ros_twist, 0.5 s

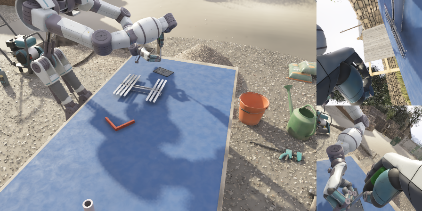R 745 184 295, -7 16 -99, -46 87 17, 22, tips 21 36 153, 33 79 154, 9 79 154. L 749 189 162, 95 26 -17, -30 91 -28, 0, tips 24 -50 132, 28 -65 134, 9 -55 83. Base. Camera 1220 -1434 968, -23 77 -59, 95 30 2

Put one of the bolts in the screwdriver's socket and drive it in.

right_twist: {linear: {x: -0.001, y: 0.002, z: -0.002}, angular: {x: 0.00, y: 0.00, z: 0.00}}
right_gripper: {position: 0.007}
right_thumb: {thumb_x: 0.000, thumb_y: 0.002, thumb_z: 0.000}
right_index: {index_x: 0.000, index_y: 0.000, index_z: 0.000}
right_middle: {middle_x: 0.000, middle_y: 0.000, middle_z: 0.000}
left_twist: {linear: {x: 0.000, y: 0.000, z: 0.000}, angular: {x: 0.00, y: 0.00, z: 0.00}}
left_gripper: {position: 0.000}
left_thumb: {thumb_x: 0.000, thumb_y: 0.000, thumb_z: 0.000}
left_index: {index_x: 0.000, index_y: 0.000, index_z: 0.000}
left_middle: {middle_x: 0.000, middle_y: 0.000, middle_z: 0.000}
cmd_vel: {linear: {x: 0.000, y: 0.000}, angular: {z: 0.000}}
